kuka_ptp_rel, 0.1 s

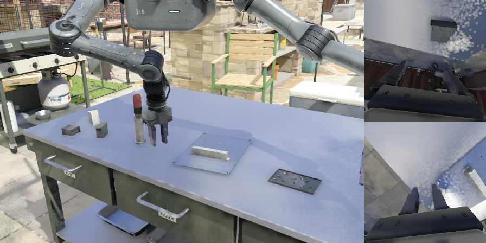R joints 66 -2 -113 100 -72 -28 140, 234 46 103, 0 0 -100, -80 60 0, 34. L joints -9 53 34 48 -64 -4 15, 366 734 139, 62 -8 -78, 14 99 1, 93. Torso joints 539. Base. Camera 1228 560 601, -86 -36 -36, -38 92 -3

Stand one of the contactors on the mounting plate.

L: PTP_REL {A1 2.04, A2 0.83, A3 -1.79, A4 -2.45, A5 0.65, A6 -0.43, A7 0.04}
